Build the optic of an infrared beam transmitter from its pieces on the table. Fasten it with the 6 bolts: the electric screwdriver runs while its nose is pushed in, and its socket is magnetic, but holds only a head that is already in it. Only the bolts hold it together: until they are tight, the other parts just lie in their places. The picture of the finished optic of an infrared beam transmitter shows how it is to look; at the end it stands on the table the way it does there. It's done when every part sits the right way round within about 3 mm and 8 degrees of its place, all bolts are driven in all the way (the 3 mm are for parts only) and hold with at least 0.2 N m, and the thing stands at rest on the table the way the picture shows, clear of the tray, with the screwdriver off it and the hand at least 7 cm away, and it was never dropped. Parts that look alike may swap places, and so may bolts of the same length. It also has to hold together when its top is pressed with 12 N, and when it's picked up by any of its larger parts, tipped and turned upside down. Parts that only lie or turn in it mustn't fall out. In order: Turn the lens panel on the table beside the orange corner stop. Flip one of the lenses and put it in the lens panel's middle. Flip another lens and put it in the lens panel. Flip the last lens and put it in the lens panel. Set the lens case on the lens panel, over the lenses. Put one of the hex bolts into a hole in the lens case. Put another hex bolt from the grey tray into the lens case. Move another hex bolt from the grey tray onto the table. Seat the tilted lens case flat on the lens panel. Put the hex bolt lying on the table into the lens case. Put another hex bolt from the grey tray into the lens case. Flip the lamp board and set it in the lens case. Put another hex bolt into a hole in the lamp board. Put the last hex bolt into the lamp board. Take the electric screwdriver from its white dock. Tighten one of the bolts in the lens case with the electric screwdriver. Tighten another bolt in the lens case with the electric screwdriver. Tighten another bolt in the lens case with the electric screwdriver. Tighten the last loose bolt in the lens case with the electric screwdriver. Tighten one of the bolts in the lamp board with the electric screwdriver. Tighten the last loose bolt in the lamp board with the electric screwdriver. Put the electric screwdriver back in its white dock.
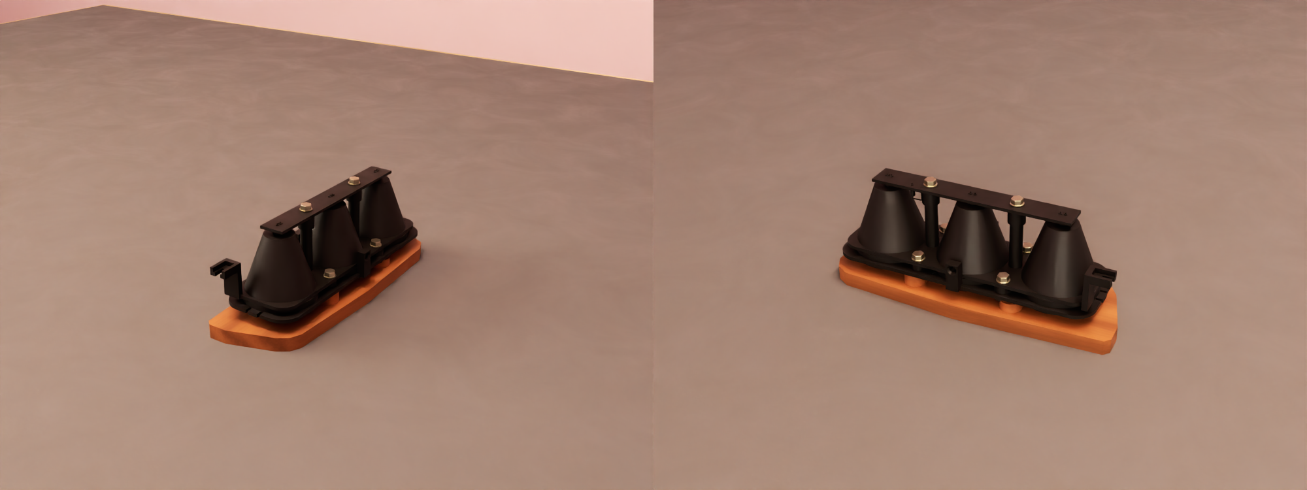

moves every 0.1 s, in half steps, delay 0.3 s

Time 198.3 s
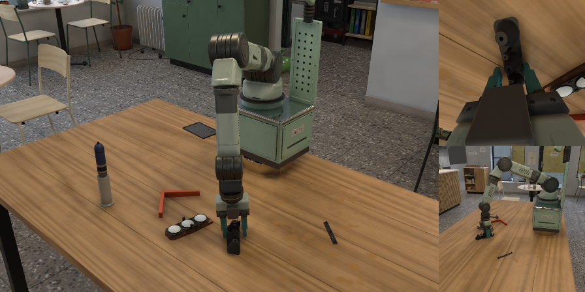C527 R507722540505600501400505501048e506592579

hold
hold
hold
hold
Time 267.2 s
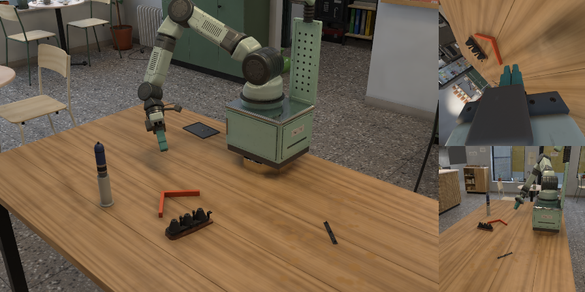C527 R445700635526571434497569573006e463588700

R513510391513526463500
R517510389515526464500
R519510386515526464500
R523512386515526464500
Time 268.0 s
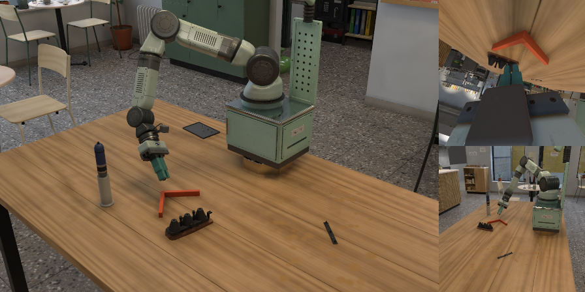C527 R451703588538567436556538573006e450594662

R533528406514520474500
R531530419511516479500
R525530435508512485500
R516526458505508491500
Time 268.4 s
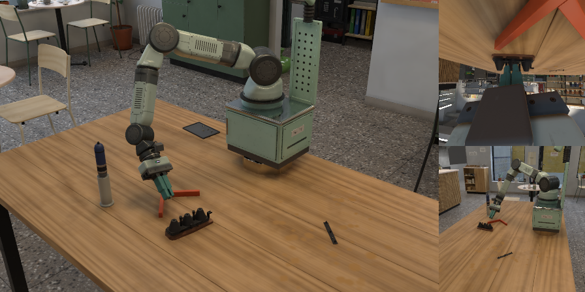C527 R457707566544565438573515567006e449600642

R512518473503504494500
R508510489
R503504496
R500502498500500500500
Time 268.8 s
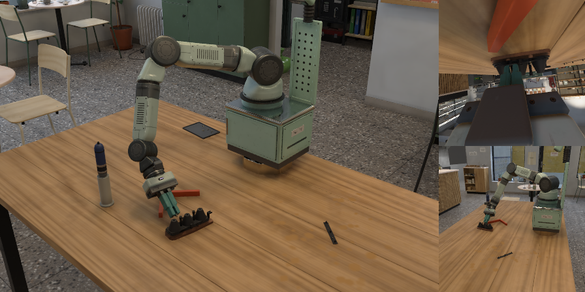C527 R462713552546563438580501560006e451607630

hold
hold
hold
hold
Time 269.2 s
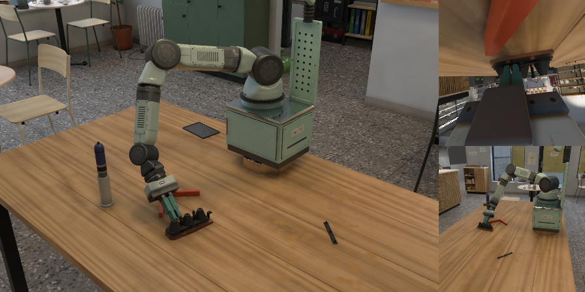C527 R463715550546563438580500560006e451609628

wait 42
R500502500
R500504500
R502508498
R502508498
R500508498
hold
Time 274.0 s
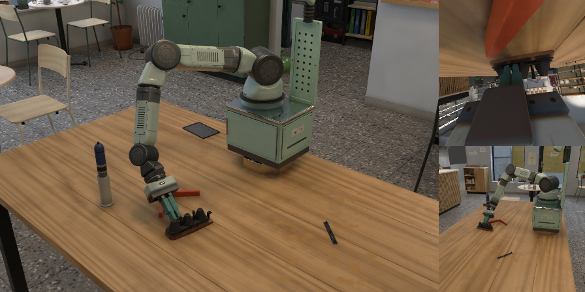C527 R463715550546563438580500560006e451609628

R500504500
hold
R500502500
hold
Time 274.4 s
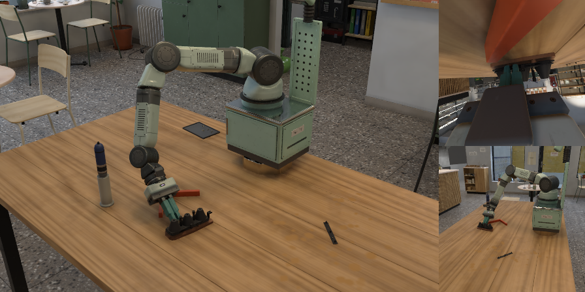C527 R463717550546563438580500560006e451611628

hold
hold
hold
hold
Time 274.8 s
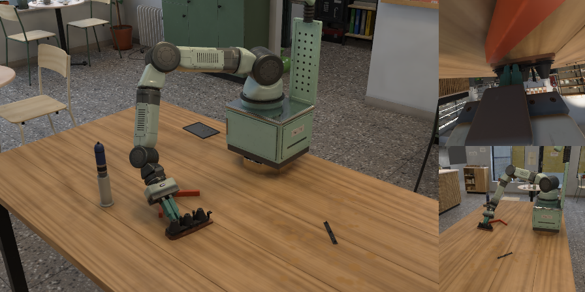C527 R463717550546563438580500560006e451611628

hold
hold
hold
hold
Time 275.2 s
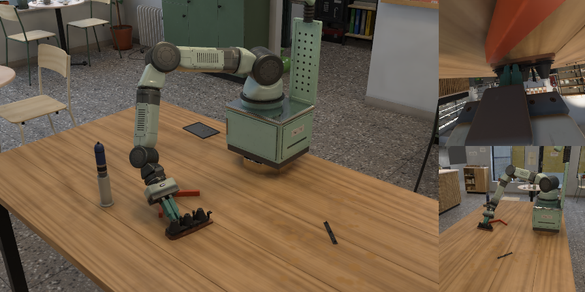C527 R463717550546563438580500560006e451611628

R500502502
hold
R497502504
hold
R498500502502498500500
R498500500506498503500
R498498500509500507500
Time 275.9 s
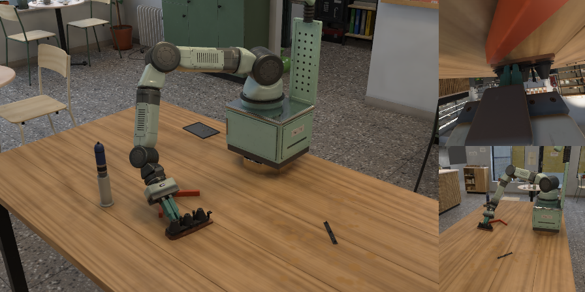C527 R463717550546563438580500560006e450611628

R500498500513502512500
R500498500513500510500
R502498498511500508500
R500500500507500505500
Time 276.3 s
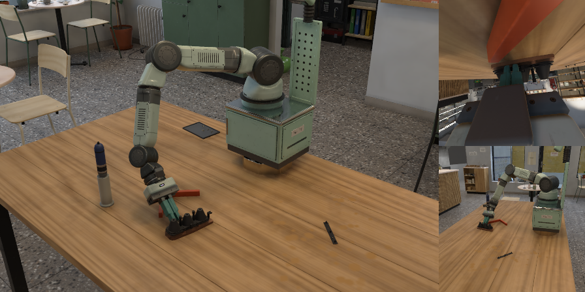C527 R463717551545566440580500560006e452609626

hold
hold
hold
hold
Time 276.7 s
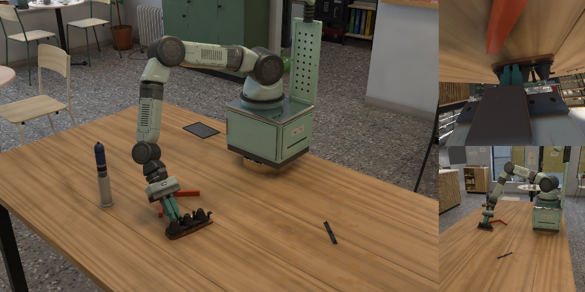C527 R463717550541573446580500560006e455604622

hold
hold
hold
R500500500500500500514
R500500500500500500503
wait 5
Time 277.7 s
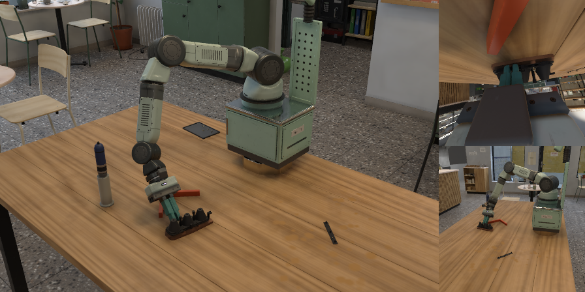C527 R463717551541574446580500560006e455604621

hold
hold
hold
hold
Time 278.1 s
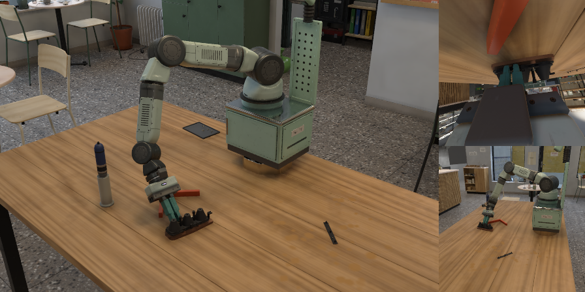C527 R463717551541574446580500560008e455604621

hold
hold
hold
hold
